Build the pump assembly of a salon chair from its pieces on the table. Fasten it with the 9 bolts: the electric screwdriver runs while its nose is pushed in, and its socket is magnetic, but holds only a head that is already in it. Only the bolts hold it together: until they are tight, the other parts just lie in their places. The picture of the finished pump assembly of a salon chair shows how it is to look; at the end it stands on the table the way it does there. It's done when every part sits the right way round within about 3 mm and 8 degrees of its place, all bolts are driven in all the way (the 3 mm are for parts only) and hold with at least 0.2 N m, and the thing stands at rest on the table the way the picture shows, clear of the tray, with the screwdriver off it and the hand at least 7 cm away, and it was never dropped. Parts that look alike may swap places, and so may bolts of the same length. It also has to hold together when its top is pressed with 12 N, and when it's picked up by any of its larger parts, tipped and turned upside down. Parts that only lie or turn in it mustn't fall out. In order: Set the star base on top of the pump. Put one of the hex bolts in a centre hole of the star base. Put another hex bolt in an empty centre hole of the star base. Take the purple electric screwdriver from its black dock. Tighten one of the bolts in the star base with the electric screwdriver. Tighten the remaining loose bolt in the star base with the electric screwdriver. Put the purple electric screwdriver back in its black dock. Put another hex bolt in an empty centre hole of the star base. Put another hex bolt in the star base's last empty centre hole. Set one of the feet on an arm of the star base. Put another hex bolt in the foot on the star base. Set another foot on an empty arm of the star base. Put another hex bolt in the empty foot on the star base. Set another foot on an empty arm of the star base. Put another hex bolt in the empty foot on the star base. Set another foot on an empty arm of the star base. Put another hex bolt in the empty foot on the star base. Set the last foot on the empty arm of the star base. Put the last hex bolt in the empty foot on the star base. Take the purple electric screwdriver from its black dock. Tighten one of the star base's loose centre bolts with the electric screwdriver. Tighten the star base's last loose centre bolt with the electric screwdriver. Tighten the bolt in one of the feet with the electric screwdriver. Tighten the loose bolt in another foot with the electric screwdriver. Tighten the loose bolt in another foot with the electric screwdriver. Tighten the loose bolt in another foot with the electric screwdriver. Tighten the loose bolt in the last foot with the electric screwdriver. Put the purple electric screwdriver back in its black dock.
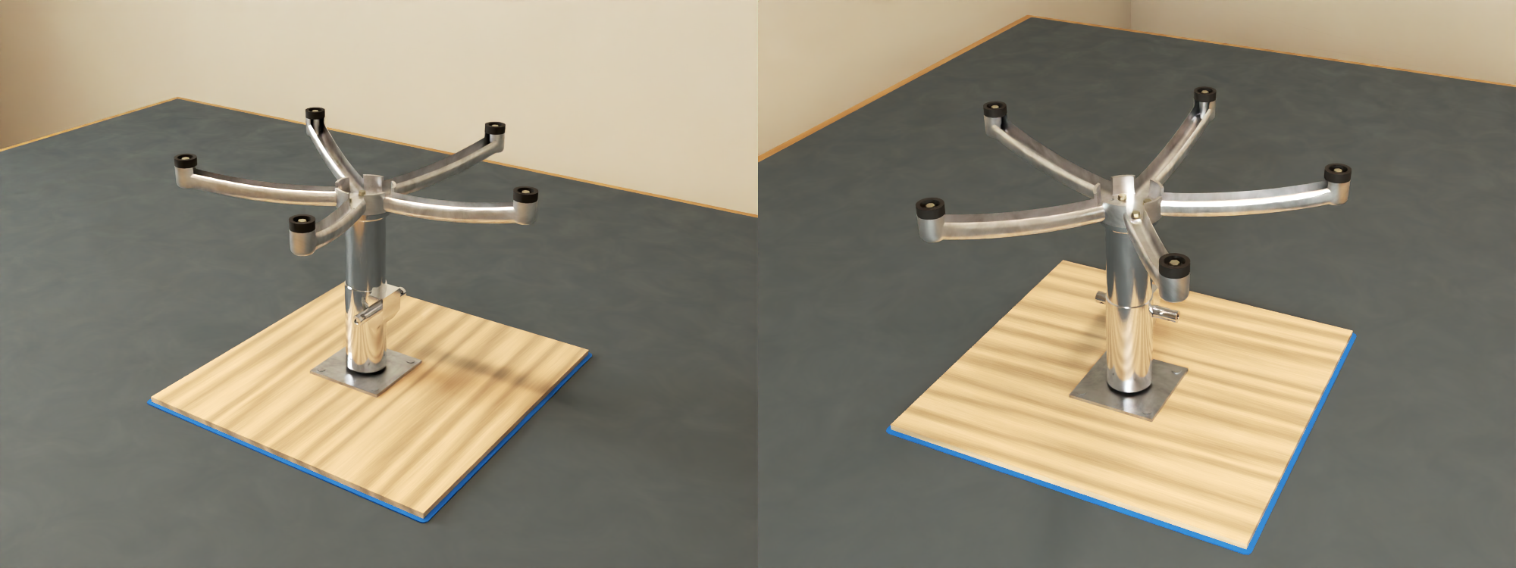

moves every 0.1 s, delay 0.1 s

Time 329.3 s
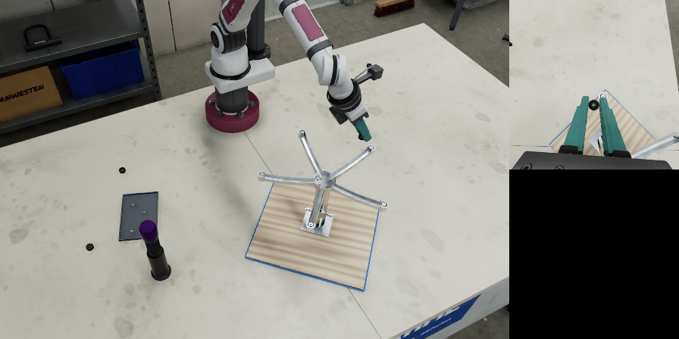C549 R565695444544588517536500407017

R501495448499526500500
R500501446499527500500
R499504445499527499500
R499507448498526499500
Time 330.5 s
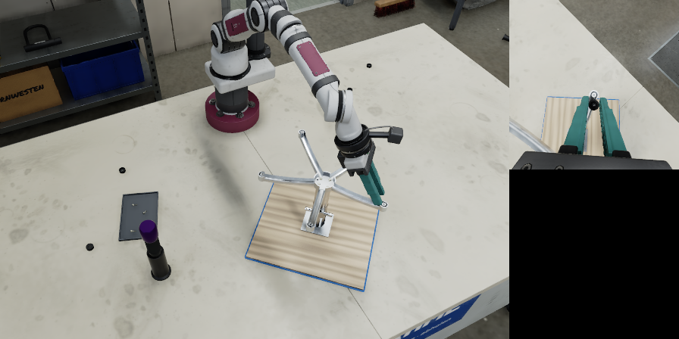C549 R567700402545588483466499406017

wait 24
R501500499
R502501499
R504501498
R506502498
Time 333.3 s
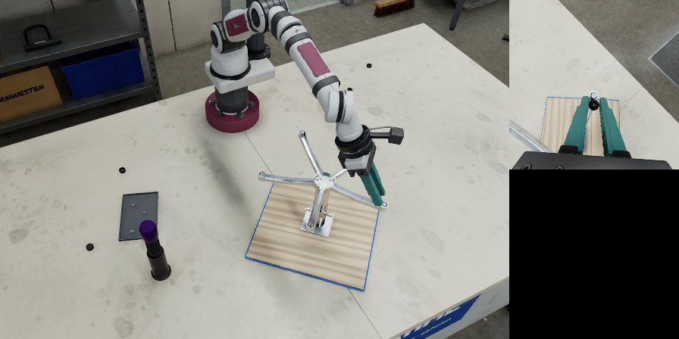C549 R567700401545588483466499406017

R508502498
R508502498
R506503498
R504503498499500499500
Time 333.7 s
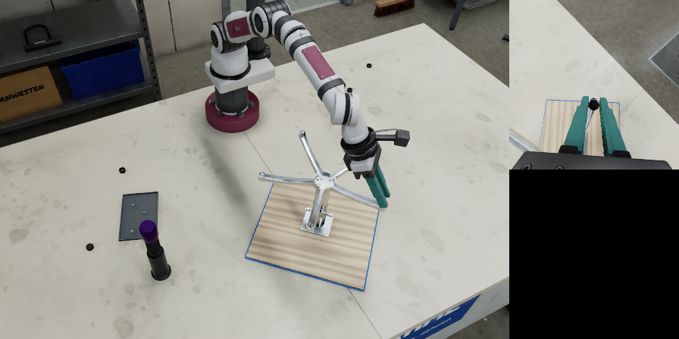C549 R570701401544588483466499406017

R502502499
R501502500
hold
hold
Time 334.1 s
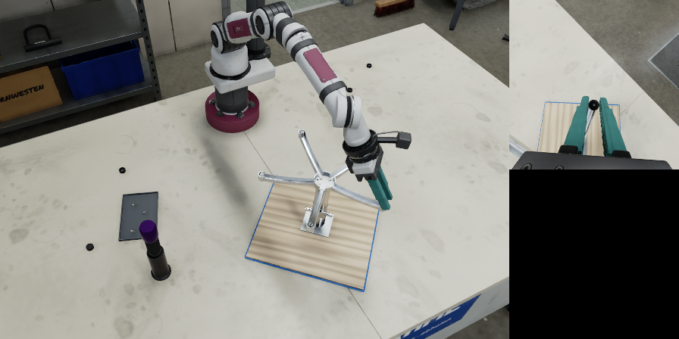C549 R571702400545587482466499406017

R500501500
hold
hold
R500502500
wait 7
